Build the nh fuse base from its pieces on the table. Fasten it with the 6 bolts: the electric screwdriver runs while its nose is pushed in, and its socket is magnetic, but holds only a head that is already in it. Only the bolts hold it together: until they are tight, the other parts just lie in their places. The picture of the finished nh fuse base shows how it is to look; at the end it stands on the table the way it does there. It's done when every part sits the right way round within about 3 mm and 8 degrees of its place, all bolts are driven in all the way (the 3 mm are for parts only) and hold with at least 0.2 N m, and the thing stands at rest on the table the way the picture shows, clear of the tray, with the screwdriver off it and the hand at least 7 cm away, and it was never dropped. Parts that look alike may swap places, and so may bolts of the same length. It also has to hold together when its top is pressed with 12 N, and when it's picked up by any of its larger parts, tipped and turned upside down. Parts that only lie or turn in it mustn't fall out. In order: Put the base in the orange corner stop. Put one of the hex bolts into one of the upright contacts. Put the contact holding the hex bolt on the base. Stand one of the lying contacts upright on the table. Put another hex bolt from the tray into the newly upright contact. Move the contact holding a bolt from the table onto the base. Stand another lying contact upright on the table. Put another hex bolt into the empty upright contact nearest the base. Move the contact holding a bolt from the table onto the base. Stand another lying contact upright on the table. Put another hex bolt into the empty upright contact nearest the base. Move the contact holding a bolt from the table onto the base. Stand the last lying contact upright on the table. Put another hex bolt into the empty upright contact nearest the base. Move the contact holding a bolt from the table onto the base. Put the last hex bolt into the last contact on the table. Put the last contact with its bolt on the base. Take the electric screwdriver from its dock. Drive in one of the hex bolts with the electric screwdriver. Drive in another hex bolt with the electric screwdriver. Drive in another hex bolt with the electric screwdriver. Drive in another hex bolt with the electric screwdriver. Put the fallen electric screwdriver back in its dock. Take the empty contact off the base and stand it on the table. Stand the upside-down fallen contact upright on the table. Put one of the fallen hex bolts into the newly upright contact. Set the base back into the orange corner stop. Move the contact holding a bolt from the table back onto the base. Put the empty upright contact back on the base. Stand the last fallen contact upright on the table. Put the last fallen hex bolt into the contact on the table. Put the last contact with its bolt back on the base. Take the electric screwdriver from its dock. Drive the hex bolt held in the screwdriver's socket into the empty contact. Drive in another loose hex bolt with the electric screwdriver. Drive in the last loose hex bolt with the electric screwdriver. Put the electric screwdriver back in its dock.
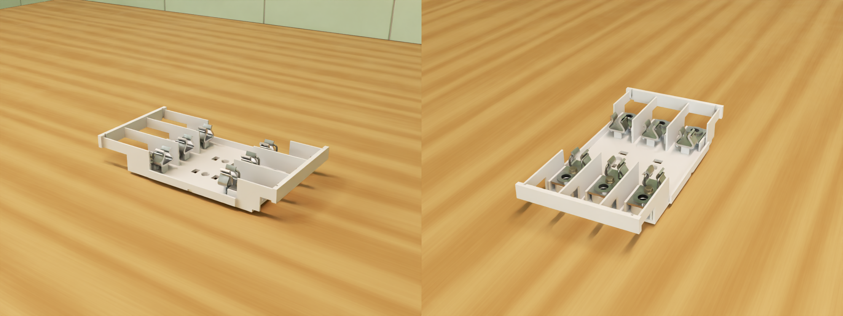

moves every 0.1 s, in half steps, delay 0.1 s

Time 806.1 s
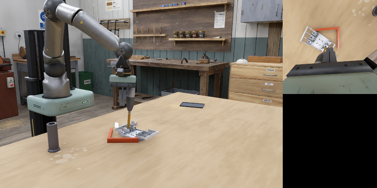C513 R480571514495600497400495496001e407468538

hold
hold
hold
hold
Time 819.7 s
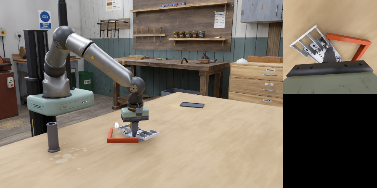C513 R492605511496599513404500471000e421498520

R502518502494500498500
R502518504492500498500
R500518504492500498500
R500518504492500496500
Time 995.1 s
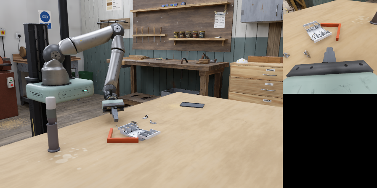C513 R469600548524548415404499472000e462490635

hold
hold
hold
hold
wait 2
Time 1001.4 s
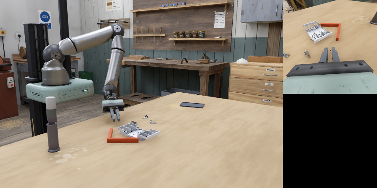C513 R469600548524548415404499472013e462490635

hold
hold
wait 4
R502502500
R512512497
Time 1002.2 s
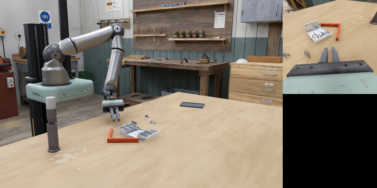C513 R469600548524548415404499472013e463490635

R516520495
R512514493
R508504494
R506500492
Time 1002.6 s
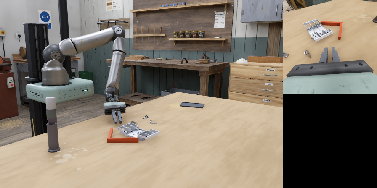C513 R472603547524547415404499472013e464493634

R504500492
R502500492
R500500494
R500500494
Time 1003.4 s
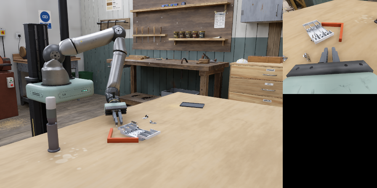C513 R473603544524548415404499472013e465493631

R490488508
R486490507
R486494505
R490498504
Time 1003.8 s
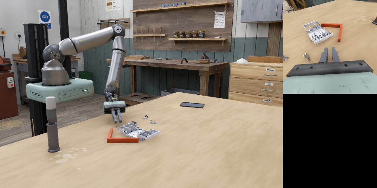C513 R471601545524548415404500472013e464491632

R494500502
R496500500
hold
R498500500
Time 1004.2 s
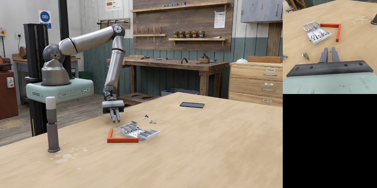C513 R469600546524548415404499472013e464491632

hold
hold
hold
hold
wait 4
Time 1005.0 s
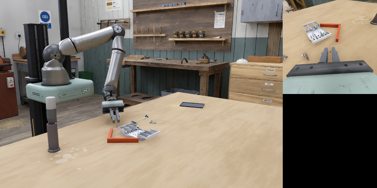C513 R469600546524548415404499472013e464491632

hold
hold
hold
hold
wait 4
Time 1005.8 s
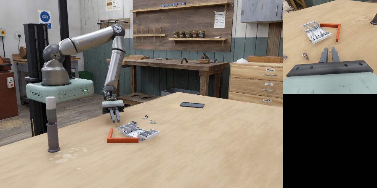C513 R469600546524548415404499472013e464491632

hold
hold
hold
hold
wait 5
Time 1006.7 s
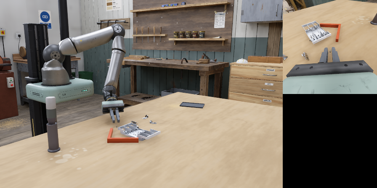C513 R469600546524548415404499472013e464491632

hold
hold
hold
hold
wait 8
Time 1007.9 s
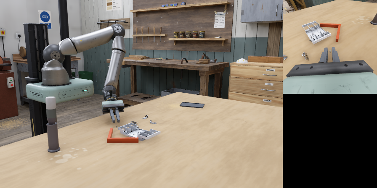C513 R469600546524548415404499472013e464491632

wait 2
R500506496500508500500
R500514492500518500500
R502518490500520500500
R504516492500518500500e506512496
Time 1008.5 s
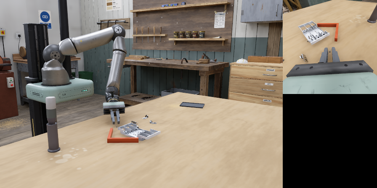C513 R469602545517547414402499480013e464492632

R504512494500514500500
R502508496500510500500
R500504496500506500500
R500504498500504502500
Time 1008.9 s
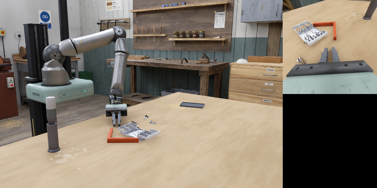C513 R470605543508547412400499490013e466494630

hold
R500502500500502500500
hold
R500502498500502500500
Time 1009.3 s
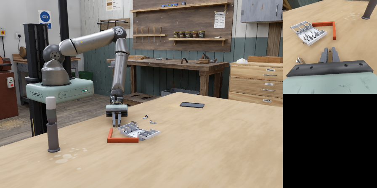C513 R470605543507547412400499492013e466494629

hold
hold
hold
hold
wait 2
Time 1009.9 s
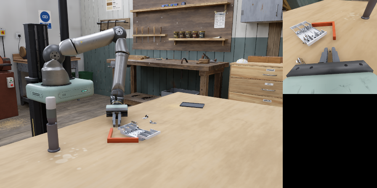C513 R470605543506547412400499493013e466494629

hold
R500504496
hold
R502504494
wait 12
R500504496e504500490
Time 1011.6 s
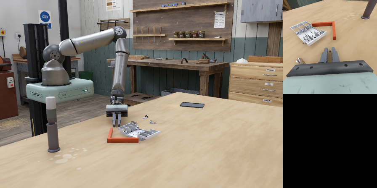C513 R470605543506547412400499493012e466494629

R500502496
hold
hold
hold
hold
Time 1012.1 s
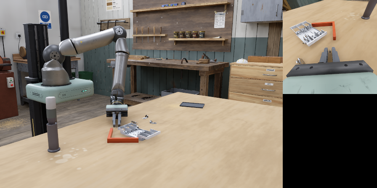C513 R470605543506547412400499493013e466494628

hold
hold
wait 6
R500502500500502500497
hold
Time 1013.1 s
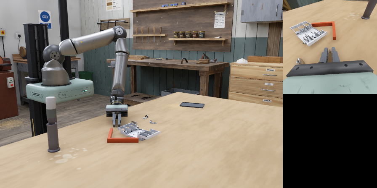C513 R470605543506547412400499493013e467494628

hold
R500502498502500500497
hold
hold
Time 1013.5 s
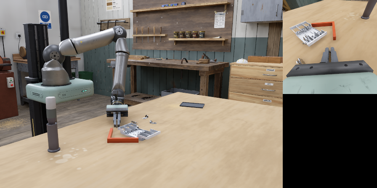C513 R470605543505548412400499494007e467493627

hold
R500502500500498500497
hold
hold
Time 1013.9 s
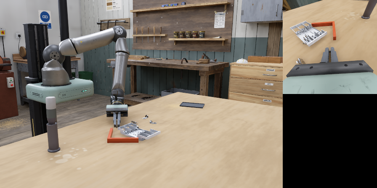C513 R470605543506548412400499493006e466493628

hold
hold
hold
hold
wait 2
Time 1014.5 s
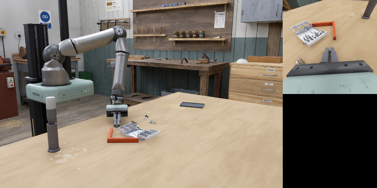C513 R470605543506548412400499493006e466494628

hold
R498490498
R498468498
R504446506502502500500
R513432513506504500500
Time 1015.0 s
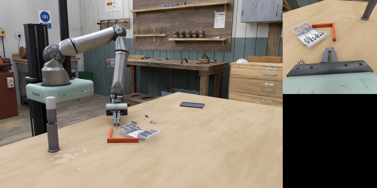C513 R470602543506548412400499493006e465490627

R523444523518512501500
R534472532538522500500
R544496540550528498500
R548504544552530496500
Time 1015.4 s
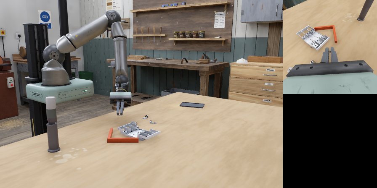C513 R475591548498561421400500502006e458470618

R548508548552528492500
R546512552553528488500
R544514552551528486500
R546514550551528484500
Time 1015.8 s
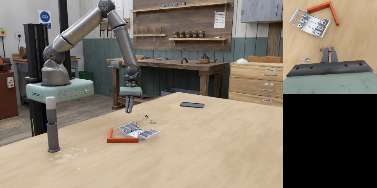C513 R485592559488587452403500524006e453460595

R548512552551530482500
R548510552549530478500
R548510552547528476500
R546512548545528474500
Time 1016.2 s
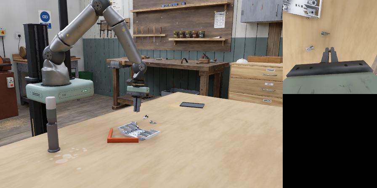C513 R497594572497600494412501547006e449461571

R542514540539524474500
R532518533529518479500
R521522523519512487500
R508522510
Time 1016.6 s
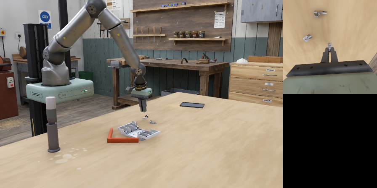C513 R504597579514598516420501560006e447464560

R502518502502502498500
R500514500
R500508500
hold
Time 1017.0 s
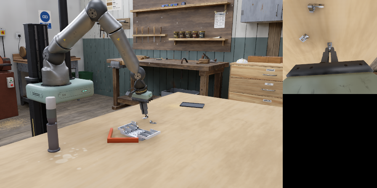C513 R505601580516597519422501562006e449468557

R500502500
hold
hold
hold
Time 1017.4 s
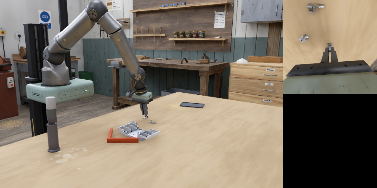C513 R505601580517597519422501562006e449468557

hold
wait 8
R500508500
R498516500498500500500
R498516500
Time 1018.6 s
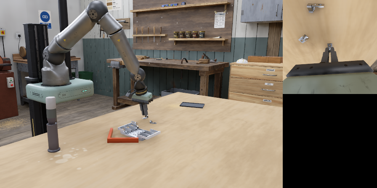C513 R505603580517597519422501562006e449469557

R498508500498502498500
hold
R500500500500500500500
hold
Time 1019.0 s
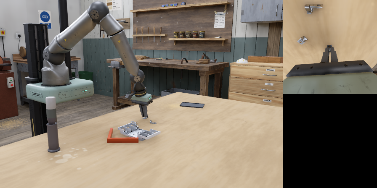C513 R505604580517597518422503563006e451469558

hold
hold
hold
hold
hold
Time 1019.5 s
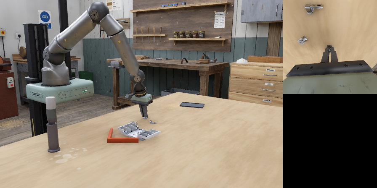C513 R505604580517597518422502562006e451470558

hold
R500502500
R500504500
R500506500
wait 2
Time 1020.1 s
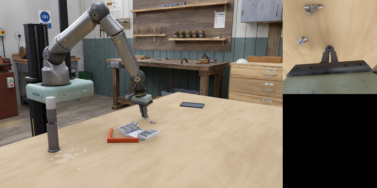C513 R505605580517597518422502562006e451470558

hold
hold
hold
hold
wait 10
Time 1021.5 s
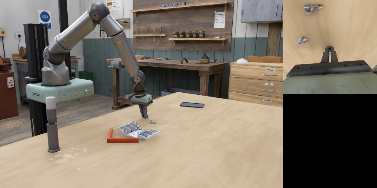C513 R505605580517597518422502562006e451470558

hold
hold
hold
hold
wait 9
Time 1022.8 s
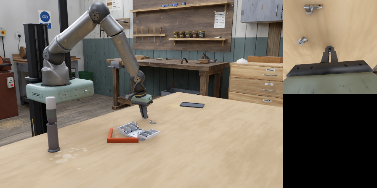C513 R505605580517597518422502562006e451470558

hold
hold
hold
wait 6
R500502500500500500507
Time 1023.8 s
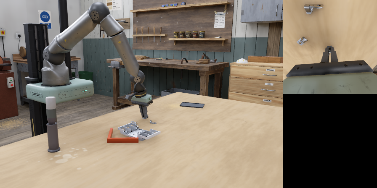C513 R505605580517597518422502562006e451470558

hold
R500500500
R502480502
R502456502
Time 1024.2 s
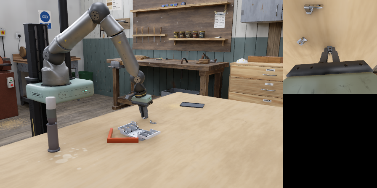C513 R505605580517597518422502562013e451470558

R495442488498510502500
R490442466498524502500
R484460447496540504500
R477482431496554508500
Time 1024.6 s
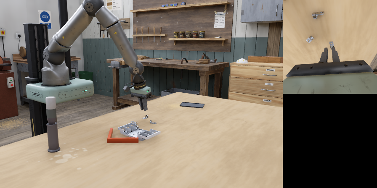C513 R504593575518597514431502572013e445462560

R475494427496558508500
R472498423496560508500
R475498425496560510500
R475494425498560510500
